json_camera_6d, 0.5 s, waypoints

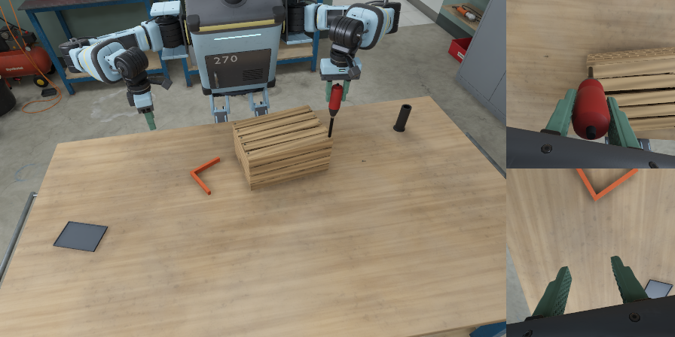R -337 -159 1082, 4 68 73, 30 69 -66, 52. L 260 -226 1030, 5 69 72, -100 2 4, 37. Base. Camera 931, -4 -68 -73
{"right": {"position": [-0.337, -0.159, 1.082], "rotation": [0.952, -0.249, 0.178, 0.303, 0.686, -0.661], "gripper": 0.052}, "left": {"position": [0.260, -0.226, 1.030], "rotation": [-0.011, 0.719, -0.694, -0.999, 0.025, 0.041], "gripper": 0.037}, "base": [0.000, 0.000, 0.000]}

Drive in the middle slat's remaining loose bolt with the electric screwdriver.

{"right": {"position": [-0.337, -0.158, 1.082], "rotation": [0.952, -0.248, 0.178, 0.302, 0.686, -0.662], "gripper": 0.052}, "left": {"position": [0.260, -0.224, 1.032], "rotation": [-0.012, 0.723, -0.691, -0.999, 0.021, 0.039], "gripper": 0.027}, "base": [0.000, 0.000, 0.000]}
